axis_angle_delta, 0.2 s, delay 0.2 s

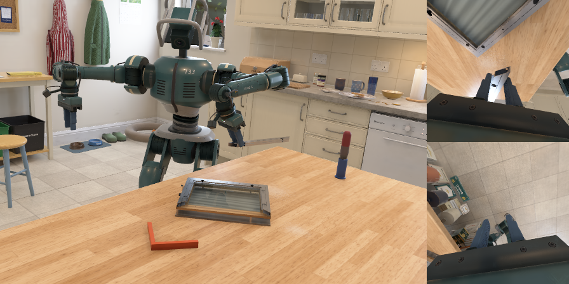R 437 -332 182, 0 1 -100, -55 -84 -1, 36. L 429 339 199, -32 34 -89, -72 -69 -1, 28. Base. Camera 1886 519 614, -94 -18 -28, -20 98 7

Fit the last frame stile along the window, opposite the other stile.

right rotation: -0.22 0.66 0.72 0.1
left position: 0.0 0.0 0.0; rotation: 0.73 0.67 0.13 0.3; gripper: 0.0
base: 0.8 -0.7 4.4
